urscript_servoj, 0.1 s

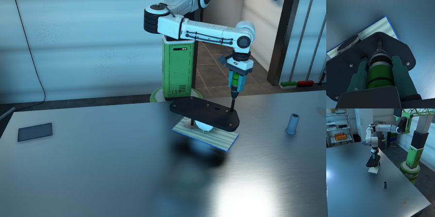R joints 43 88 -96 109 -94 85 128, 730 89 259, 0 0 -100, 87 49 0, 36. Torso joints 489. Base. Camera 1739 -353 844, -83 12 -55, 14 99 0
servoj([0.7420, 1.5359, -1.6727, 1.9099, -1.6357, 1.4905, 2.2332])
rq_move(158)
set_torso([0.489])
set_base([0.000, 0.000, 0.0000])

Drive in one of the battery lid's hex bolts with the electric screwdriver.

servoj([0.7494, 1.5494, -1.6588, 1.9175, -1.6206, 1.4982, 2.2329])
rq_move(255)
